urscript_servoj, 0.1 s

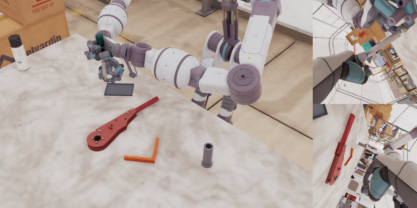R joints 12 60 -27 113 -40 26 4, 585 -212 953, 91 38 -19, -39 92 0, 0, tips 25 49 133, 28 67 135, 9 56 79. L joints 75 27 -87 109 -41 -17 17, 655 -243 1132, 88 -47 4, 48 88 -5, 0, tips 47 -77 128, 30 -52 80, 8 -50 80. Torso joints 547. Base. Camera 1337 900 1970, -52 -54 -66, -70 71 -3
servoj([0.2179, 1.0469, -0.4700, 1.9751, -0.6904, 0.4552, 0.0660]) # right
rq_move(255) # right
set_thumb([0.025, 0.049, 0.133]) # right
set_index([0.028, 0.067, 0.135]) # right
set_middle([0.009, 0.056, 0.079]) # right
servoj([1.3156, 0.4721, -1.5214, 1.9037, -0.7198, -0.2994, 0.2923]) # left
rq_move(255) # left
set_thumb([0.047, -0.077, 0.128]) # left
set_index([0.030, -0.052, 0.080]) # left
set_middle([0.008, -0.050, 0.080]) # left
set_torso([0.547])
set_base([0.000, 0.000, 0.0000])

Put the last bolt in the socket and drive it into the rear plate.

rq_move(254) # right
set_thumb([0.029, 0.066, 0.123]) # right
set_index([0.032, 0.049, 0.122]) # right
servoj([1.3150, 0.4715, -1.5248, 1.9033, -0.7156, -0.3010, 0.2916]) # left
set_thumb([0.046, -0.080, 0.126]) # left
set_index([0.031, -0.059, 0.073]) # left
set_middle([0.008, -0.050, 0.078]) # left
